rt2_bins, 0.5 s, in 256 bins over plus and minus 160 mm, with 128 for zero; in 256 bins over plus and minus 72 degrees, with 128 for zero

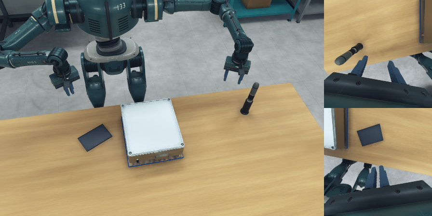R 324 -216 1024, 0 0 -100, 42 -91 0, 9. L 375 552 1022, 0 1 -100, -48 -88 -1, 58. Base. Camera 1211 -20 1978, -60 16 -79, 21 98 4

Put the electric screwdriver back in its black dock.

0 128 128 128 128 128 128 233 116 44 127 128 128 130 116 128 128 128
